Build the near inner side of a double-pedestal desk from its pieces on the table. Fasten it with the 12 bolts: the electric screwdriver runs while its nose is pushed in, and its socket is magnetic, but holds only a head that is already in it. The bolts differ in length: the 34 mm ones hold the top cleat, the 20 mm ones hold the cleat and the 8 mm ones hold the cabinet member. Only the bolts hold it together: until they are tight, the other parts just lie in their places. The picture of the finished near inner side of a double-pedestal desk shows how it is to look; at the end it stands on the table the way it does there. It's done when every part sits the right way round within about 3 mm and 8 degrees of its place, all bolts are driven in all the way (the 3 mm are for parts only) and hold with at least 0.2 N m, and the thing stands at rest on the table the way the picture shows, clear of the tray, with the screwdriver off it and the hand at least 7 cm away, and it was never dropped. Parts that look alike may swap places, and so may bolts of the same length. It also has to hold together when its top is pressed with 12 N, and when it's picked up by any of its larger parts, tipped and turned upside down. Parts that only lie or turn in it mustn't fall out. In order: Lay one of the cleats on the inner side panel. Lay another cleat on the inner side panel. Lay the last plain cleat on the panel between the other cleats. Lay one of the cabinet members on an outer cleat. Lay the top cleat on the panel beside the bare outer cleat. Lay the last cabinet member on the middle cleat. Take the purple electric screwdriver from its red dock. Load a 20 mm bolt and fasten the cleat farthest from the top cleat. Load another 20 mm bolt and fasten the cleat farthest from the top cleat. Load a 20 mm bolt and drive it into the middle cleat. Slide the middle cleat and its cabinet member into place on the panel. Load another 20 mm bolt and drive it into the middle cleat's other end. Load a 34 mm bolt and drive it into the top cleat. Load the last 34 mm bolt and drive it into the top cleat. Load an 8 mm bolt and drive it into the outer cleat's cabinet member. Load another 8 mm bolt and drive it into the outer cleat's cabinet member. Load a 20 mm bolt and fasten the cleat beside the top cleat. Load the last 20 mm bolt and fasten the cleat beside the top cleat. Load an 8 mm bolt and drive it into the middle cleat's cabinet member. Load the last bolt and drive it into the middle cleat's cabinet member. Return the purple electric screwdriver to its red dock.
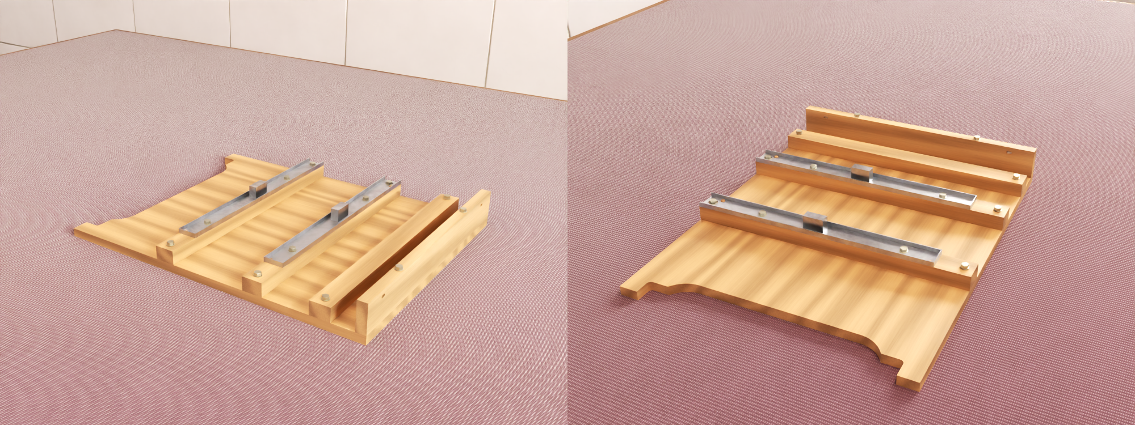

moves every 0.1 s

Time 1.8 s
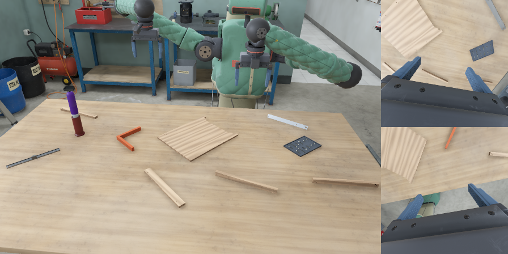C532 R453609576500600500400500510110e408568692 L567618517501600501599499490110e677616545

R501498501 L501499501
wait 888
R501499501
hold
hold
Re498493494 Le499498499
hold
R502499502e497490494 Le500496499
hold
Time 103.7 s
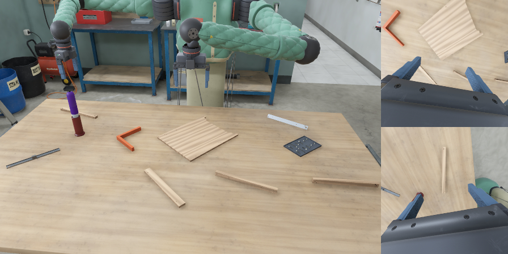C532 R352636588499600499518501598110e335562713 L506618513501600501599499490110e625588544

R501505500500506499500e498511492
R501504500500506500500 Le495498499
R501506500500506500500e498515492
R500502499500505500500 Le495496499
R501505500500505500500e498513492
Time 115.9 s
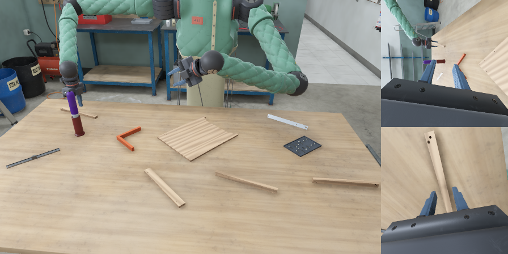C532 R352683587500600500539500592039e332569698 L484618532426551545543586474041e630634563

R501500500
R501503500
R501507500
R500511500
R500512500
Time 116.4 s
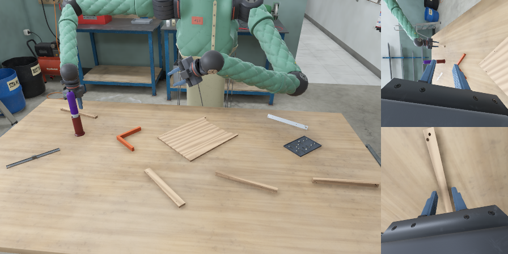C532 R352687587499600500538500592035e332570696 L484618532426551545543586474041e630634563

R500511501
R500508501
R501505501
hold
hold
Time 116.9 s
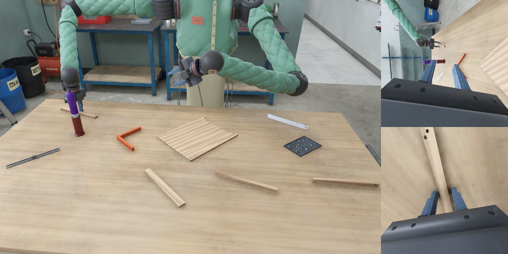C532 R352691587499600500538500592035e332570694 L484618532426551545543586474041e630634563

R501498501500500500465
hold
hold
hold
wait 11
R501496500 L498500503500500501500
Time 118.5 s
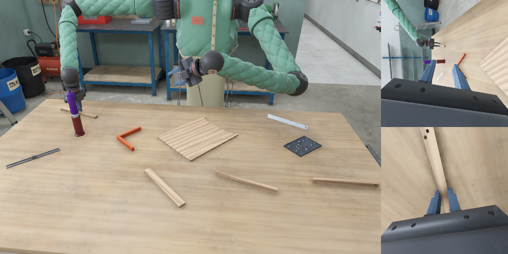C532 R352691587500600500538500592018e332570694 L484618532426550545543586474041e630634563

R501493500 L494503505
R502487500499501499500 L488507509
R504482499499502498500 L484510512
R511475496497505494500 L480513514
R519470493496509490500 L478515514
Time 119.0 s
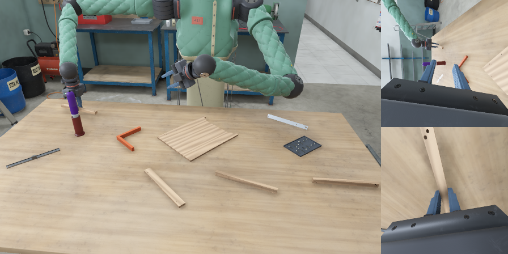C532 R355683585505600497544500590018e332569697 L476624537426550545543587474041e625638564

R529466488494513484500e501501508 L480513513
R537465484493516480500 L486508510e486505499
R544466481493520475500e500502504 L491506507
R548469479493520473500 L495502504
R551474477495520471500 L498502503
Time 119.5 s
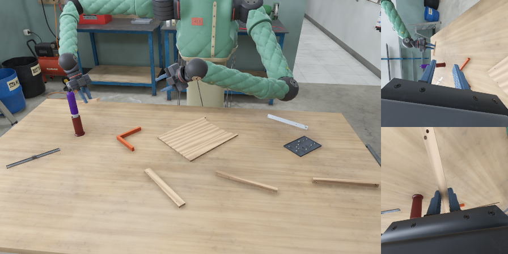C532 R376666575540589479568487573018e333569703 L470628540426550545543587474041e620642564

R553474475496520470500
R553479476498518469500
R554481477499516468500
R554482477500514468500
R552482478501513468500
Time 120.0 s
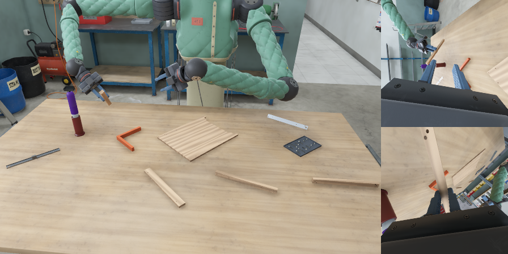C532 R403656562573556461568448552018e332570696 L469628540426550545543587474041e620641564

R549483479503511469500e499506465
R547483480504509470500
R548482479504507469500e500509456
R547483480504506468500
R549480478505504467500e504519449
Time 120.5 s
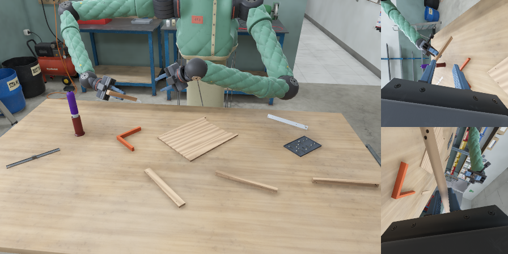C532 R428647551587514453535414538018e332574678 L469628540426550545543587474041e620640565

R549480479505502466500
R550477479505500465500
R548478481505498465500e514530443
R545478482505496467500
R538480485504496472500
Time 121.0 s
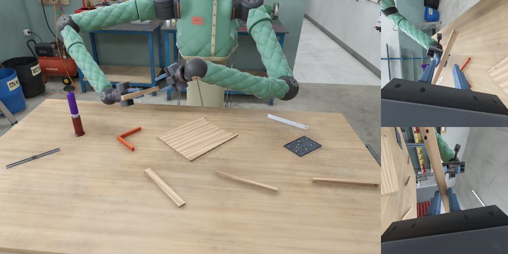C532 R451636540582466455478407529018e337588652 L469628540426550545543587474041e620640564

R530483489503496477500
R521487493502497484500
R513492496501498490500e509511479
R506495499
hold
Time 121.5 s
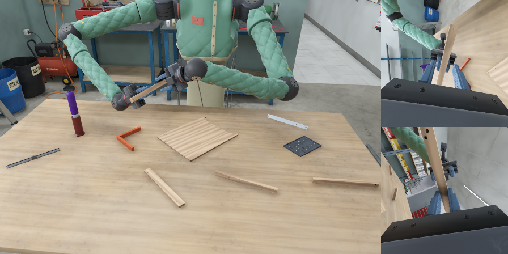C532 R459632537575450457457413526018e342596640 L469628540426550545543587474041e620641564

R501498501
hold
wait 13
L500499501
L499501503
L496503505
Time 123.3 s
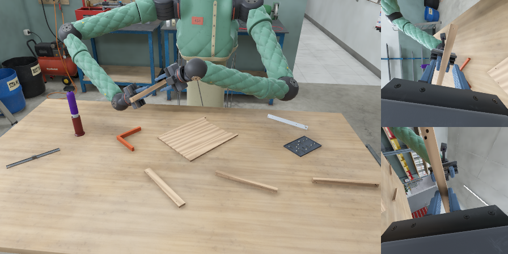C532 R459632537575450457458413526018e342596640 L469628541426550545543587474041e620641564

L492506507500500501500
L488508509
L488508509
L490506508
L494504506
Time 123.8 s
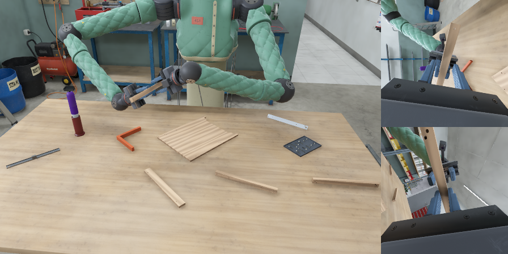C532 R459632537575450457458413526018e342596640 L463632544425549545542587474041e616644565

L497502504
L499500502
hold
L501498501500500501460
hold
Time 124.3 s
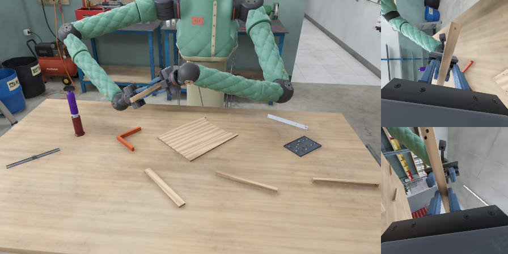C532 R459632537575450457458413526018e342596640 L462633545425549545542587474038e615645566

hold
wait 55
R501499501500500500516
hold
hold
R501498501
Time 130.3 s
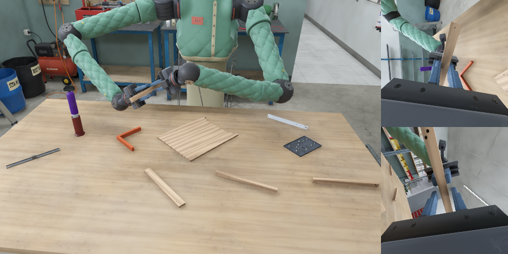C532 R459632537575450457457413525034e342596640 L462633545425549545541587474018e615645566

hold
hold
R500499502
R497501504
R492504507 L502499500500499499500
R487507510501500501500 L504501498501498497500
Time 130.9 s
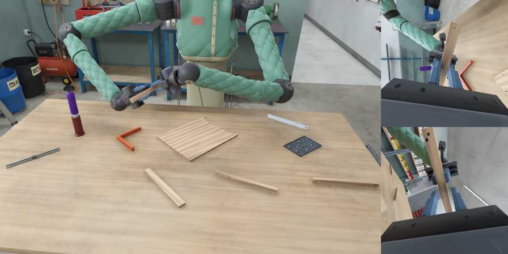C532 R457633538575450457457413525034e342596642 L462633545425549544542587475018e615645566

R481509513502499504500 L508505495502496492500
R474511518504499508500 L513513490503492485500
R469511522506500512500 L517523485505486477500
R464509528509500516500 L522534479506480469500
R463507531512500520500 L524540476506475464500
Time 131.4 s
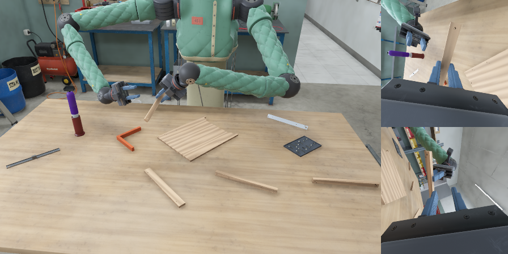C532 R441639549583471452475404515034e335587659 L470646537440573533576565496018e620635560

R461506534513500523500 L525543475504471463500
R459504535513500524500 L526545473502468463500e488470481
R461503534513500523500 L525542474499467466500
R462502533513499523500 L524539476496468470500
R460502534514499524500 L521537480495471474500
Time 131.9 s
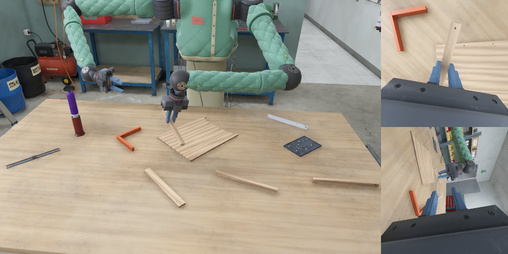C532 R420643566585519451517402491034e332571693 L482668524480598510588513546018e616622553

R457501533514500524500e505477547 L518535483494475479500
R454502532514500524500 L512531488495482485500
R454503530514499524500 L508526493496489490500
R457507526515499525500 L505522497498494495500
R464506518515499525500e502482502 L502514499
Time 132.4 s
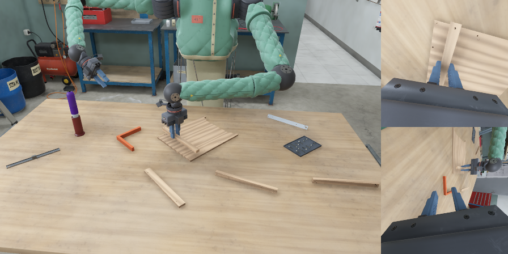C532 R398645580570560460552420471034e335559716 L487682519500600501575500566018e609622552

R478508507515499525500 L500509501
R493510496515499525500 L500505501
R510511483515499525500 L500501501
R524514475515499525500
R531514470514500525500
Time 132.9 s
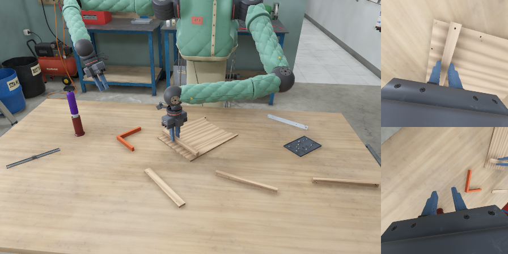C532 R396651576536591480579459455034e332562700 L487686519499600501575500566018e609625552

R532512469513500524500
R529509472511500520500
R525506477509500517500
R518503485507500512500
R512501490505499508500
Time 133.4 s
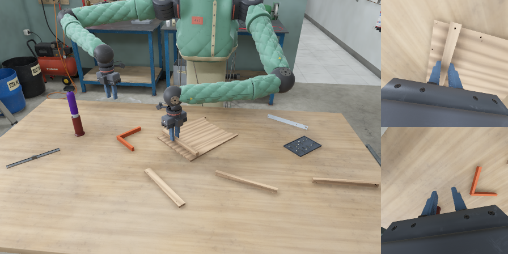C532 R408656562503600498586497450034e334582667 L486686519499600501575500566018e609625552

R506501496503499504500
R503500500501500502500
hold
R502498501
hold
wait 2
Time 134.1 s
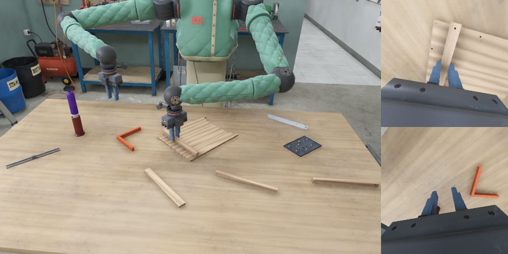C532 R409657561500600500587500450034e335585662 L487686519499600501575500566018e609625552

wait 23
L501500500
L501501500
L501502500
L501503500499500500500e494499498
hold
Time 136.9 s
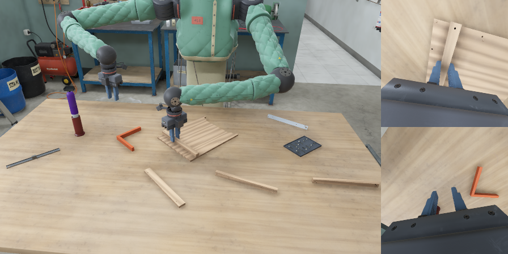C532 R409657561500600500587500450034e335585662 L487687518500600501575500566018e609625552

hold
hold
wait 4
L501499500
L500502500
L500504501
